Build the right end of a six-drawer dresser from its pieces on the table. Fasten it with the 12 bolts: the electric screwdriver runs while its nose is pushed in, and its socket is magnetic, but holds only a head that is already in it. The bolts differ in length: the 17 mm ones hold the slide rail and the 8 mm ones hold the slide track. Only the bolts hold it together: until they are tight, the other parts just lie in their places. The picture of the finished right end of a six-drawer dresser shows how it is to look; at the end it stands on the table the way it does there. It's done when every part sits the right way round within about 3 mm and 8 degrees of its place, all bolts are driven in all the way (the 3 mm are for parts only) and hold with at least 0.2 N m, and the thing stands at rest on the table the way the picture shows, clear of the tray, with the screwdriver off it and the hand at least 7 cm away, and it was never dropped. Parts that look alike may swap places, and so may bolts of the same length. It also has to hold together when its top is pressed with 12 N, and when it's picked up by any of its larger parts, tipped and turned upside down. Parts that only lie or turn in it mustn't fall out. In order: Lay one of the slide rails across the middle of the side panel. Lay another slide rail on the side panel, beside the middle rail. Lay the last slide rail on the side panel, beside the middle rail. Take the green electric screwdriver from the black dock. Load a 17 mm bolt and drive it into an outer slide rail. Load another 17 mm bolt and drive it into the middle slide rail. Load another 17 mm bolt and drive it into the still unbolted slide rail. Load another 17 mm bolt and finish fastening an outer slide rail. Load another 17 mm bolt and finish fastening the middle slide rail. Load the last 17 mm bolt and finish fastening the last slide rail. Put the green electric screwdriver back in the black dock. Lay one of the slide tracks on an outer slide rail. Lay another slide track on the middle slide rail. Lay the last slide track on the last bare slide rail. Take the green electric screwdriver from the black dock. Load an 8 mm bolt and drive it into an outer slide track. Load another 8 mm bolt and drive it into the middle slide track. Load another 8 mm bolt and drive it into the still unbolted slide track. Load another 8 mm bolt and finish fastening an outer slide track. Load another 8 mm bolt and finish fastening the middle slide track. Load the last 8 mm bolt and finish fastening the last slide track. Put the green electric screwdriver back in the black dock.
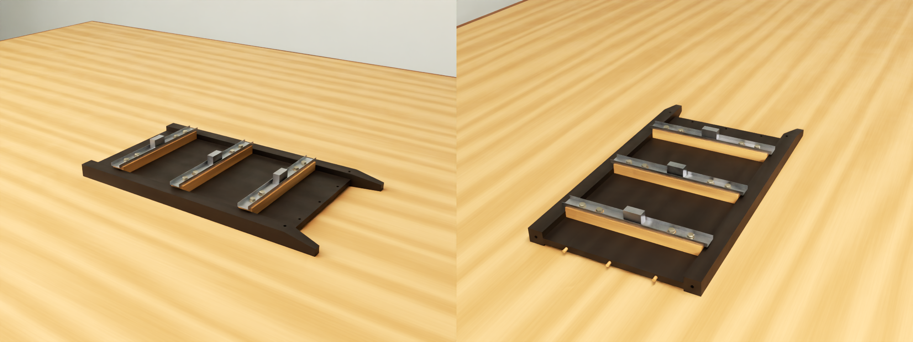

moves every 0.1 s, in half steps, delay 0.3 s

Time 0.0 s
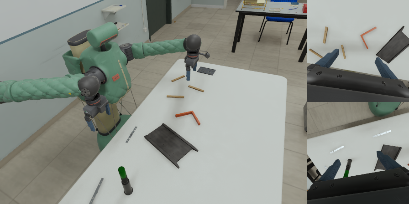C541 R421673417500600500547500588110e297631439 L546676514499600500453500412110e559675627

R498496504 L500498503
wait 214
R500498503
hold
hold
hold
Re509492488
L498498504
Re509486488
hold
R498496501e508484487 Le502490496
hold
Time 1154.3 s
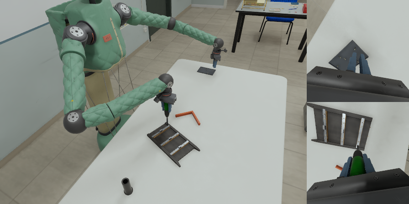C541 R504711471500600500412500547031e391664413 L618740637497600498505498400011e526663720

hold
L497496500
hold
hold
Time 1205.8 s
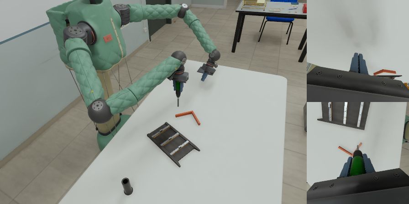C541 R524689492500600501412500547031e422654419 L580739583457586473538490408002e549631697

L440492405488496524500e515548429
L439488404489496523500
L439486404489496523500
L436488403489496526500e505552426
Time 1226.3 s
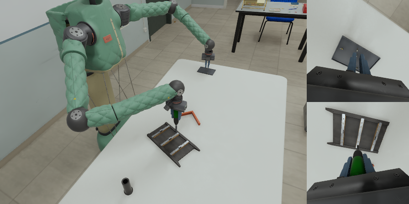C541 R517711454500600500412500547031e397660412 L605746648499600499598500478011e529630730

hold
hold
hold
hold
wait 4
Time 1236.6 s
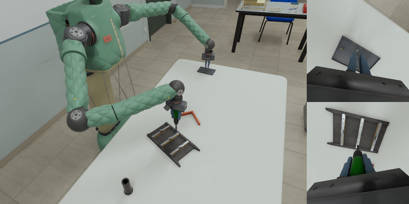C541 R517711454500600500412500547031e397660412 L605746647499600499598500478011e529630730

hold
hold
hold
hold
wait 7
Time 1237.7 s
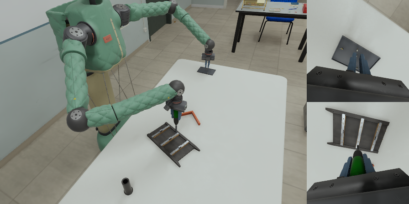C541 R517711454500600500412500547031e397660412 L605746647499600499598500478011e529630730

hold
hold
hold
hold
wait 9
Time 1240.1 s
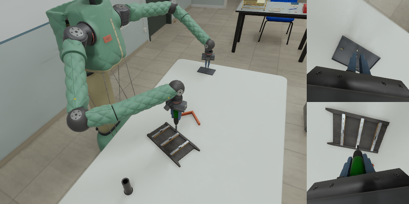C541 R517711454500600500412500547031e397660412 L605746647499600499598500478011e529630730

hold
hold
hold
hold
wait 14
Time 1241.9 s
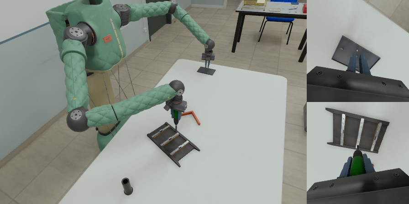C541 R517711454500600500412500547031e397660412 L605746647499600499598500478011e529630730

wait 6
R497498500
R499500498
R499502498
R499502498
R499504498
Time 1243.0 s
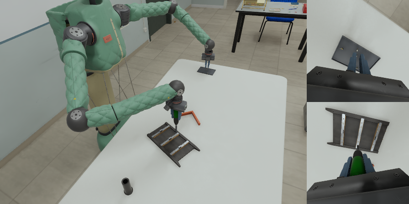C541 R517711454500600500412500547031e397660412 L605746647499600499598500478011e529630730

R499504498
R497504500
R497502500
R497504500
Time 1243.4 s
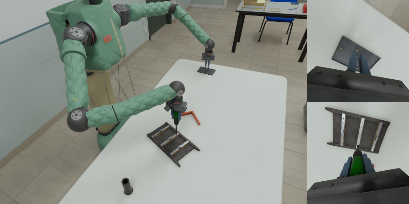C541 R517713454500600500412500547031e397661413 L605746647499600499598500478011e529630730

R497504500
R497502500
R497496500
hold
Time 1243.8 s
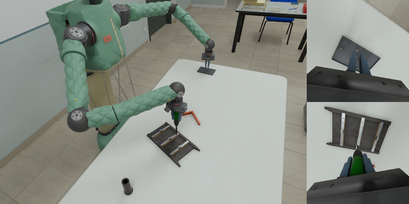C541 R518714454500600500412500547031e397662413 L605746647499600499598500478011e529630730

hold
hold
hold
hold
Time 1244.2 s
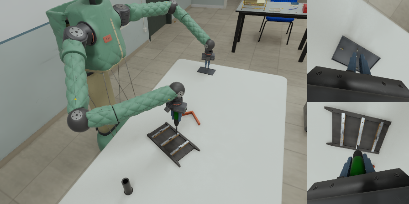C541 R518714454500600500412500547031e397662413 L605746648499600499598500478011e529630730

hold
hold
hold
hold
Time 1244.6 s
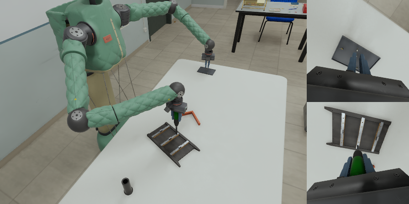C541 R518714454500600500412500547031e397662413 L605746647499600499598500478011e529630730

hold
hold
hold
hold
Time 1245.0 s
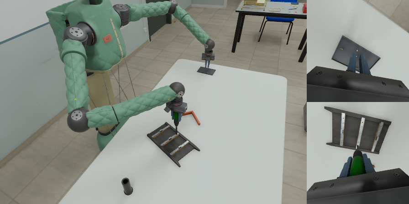C541 R518714454500600500412500547031e397662413 L605746647499600499598500478011e529630730

hold
hold
hold
hold
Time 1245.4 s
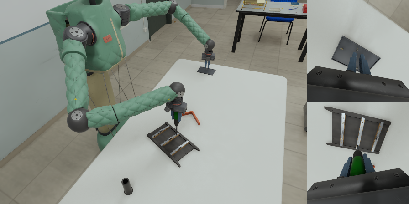C541 R518714454500600500412500547031e397662413 L605746647499600499598500478011e529630730

hold
hold
hold
hold
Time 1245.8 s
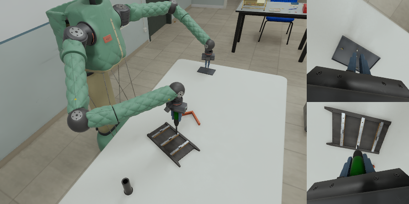C541 R518714454500600500412500547031e397662413 L605746647499600499598500478011e529630730

hold
hold
hold
hold
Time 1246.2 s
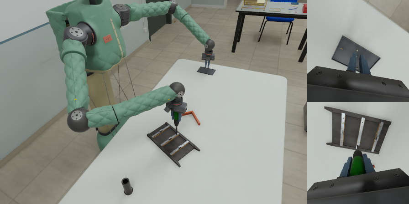C541 R518714454500600500412500547031e397662413 L605746647499600499598500478011e529630730

hold
hold
hold
hold
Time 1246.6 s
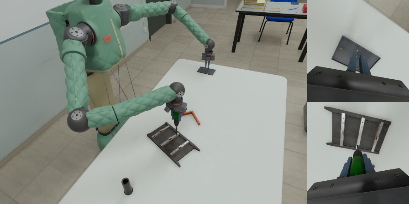C541 R518714454500600500412500547031e397662413 L605746647499600499598500478011e529630730

hold
hold
hold
hold
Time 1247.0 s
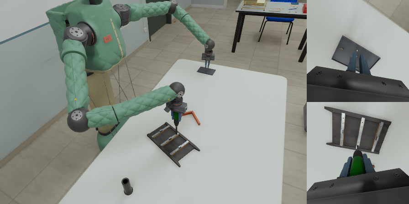C541 R518714454500600500412500547031e397662413 L605746647499600499598500478011e529630730

hold
hold
hold
hold
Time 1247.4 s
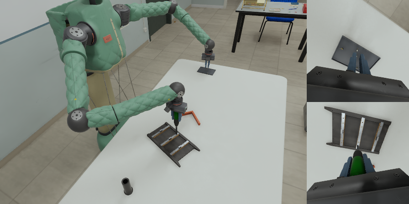C541 R518714454500600500412500547031e397662413 L605746647499600499598500478011e529630730

hold
hold
hold
hold
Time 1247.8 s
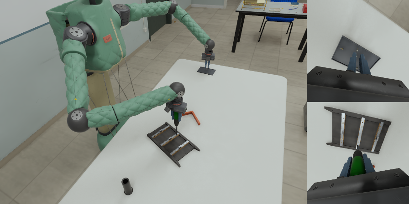C541 R518714454500600500412500547031e397662413 L605746647499600499598500478011e529630730

hold
R497498500
R497504500
R497508500
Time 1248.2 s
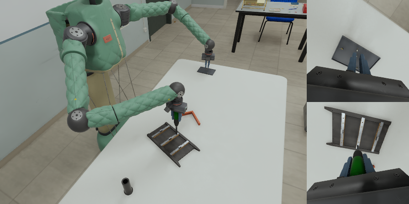C541 R518714454500600500412500547031e397662413 L605746647499600499598500478011e529630730

R497508500
hold
R497506500
R497506500
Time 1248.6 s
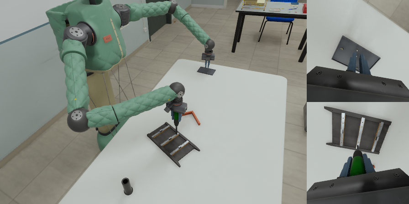C541 R518715454500600500412500547031e397662413 L605745648499600499598500478011e529630730

hold
hold
hold
hold
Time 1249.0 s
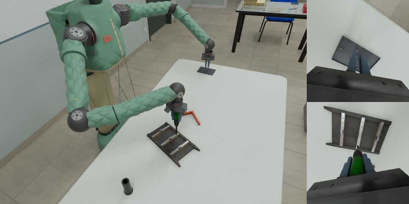C541 R518715454500600500412500547031e397662413 L605746648499600499598500478011e529630730

R497506500e508524511
hold
L496496498
L495500494500502500500
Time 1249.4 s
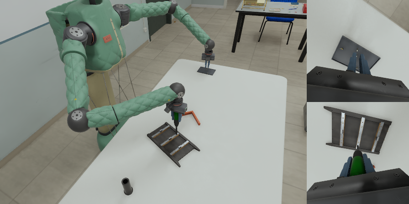C541 R518715454500600500412500547031e397662413 L605746648499600499598500478011e529630730

L494504489500504500500
R497506500 L492508486502506499500
L491510484502506499500
R497508500 L490512483500506500500
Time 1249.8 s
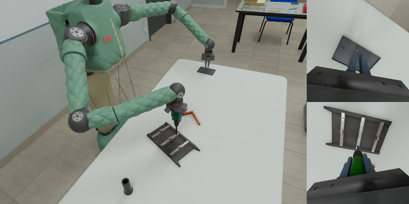C541 R518715454500600500412500547031e397664414 L605746647499600499597500477011e529630730

L493510488500504500500
L495508494
L498508497
L499506498
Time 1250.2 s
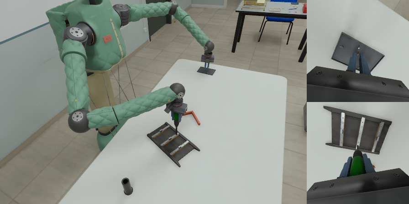C541 R518716454500600501412500547031e397664414 L603749644499600499596500473011e530632728

hold
R497506500 L496498498500502500500
L496498498500502500496
hold
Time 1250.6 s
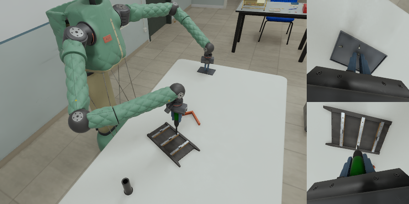C541 R518716454500600500412500547031e397664414 L603751643499600499596500473011e531633727

R497506500
hold
L496496498
R497508500 L494494495500500500497
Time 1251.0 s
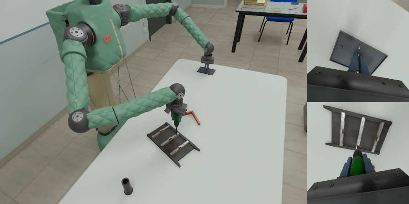C541 R518716454500600501411500546031e397664414 L603752643499600499596500472006e531633727

L493494490
L493496490
L494498492
hold
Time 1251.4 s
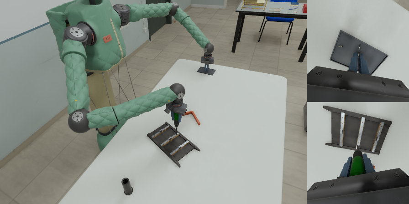C541 R518716454500600501412500547031e397665414 L603751643499600499596501472006e531633727

L498496497502500499505
L497496500
hold
hold
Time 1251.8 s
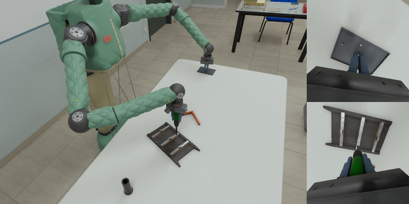C541 R518716454500600501412500547031e397665414 L602751641499600499596501472006e531633726

hold
hold
hold
hold
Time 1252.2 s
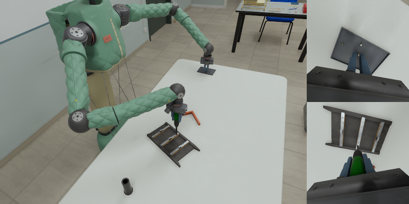C541 R518716454500600501412500547031e397665414 L602751641500600500596500472011e531633726

hold
Le445638520
hold
L498498507500498500500
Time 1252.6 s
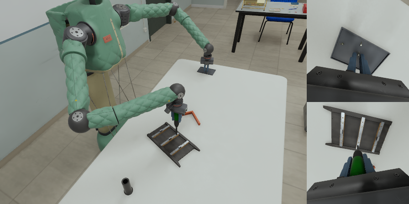C541 R518716454500600501412500547031e397665414 L602751641500600500596500472011e531633726

hold
L499492516
L499488508
L500480503500500500503
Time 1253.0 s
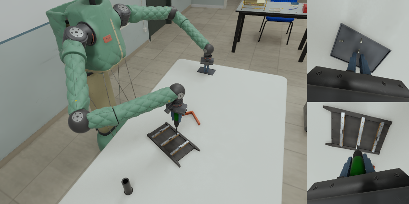C541 R518716454500600501412500547031e397665414 L602752639499600500596501471011e527644728

R497506500 L501476504
L504474512
L508476524499500498495
L507480530
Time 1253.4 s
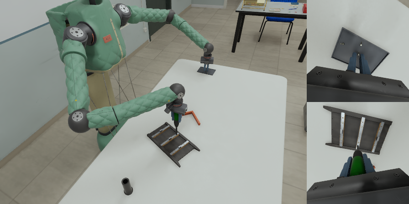C541 R518716454500600501412500547031e397665414 L602750642499600500596501472011e524649731

L505486526
L502492513500500500505
R497508500
L498496501
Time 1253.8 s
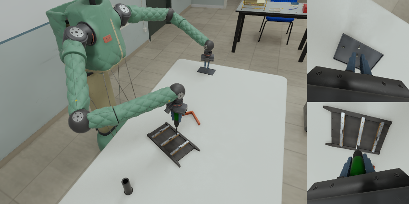C541 R518716454500600500412500547031e397665414 L604746646500600499596500472014e522646733

L497496500
hold
hold
hold
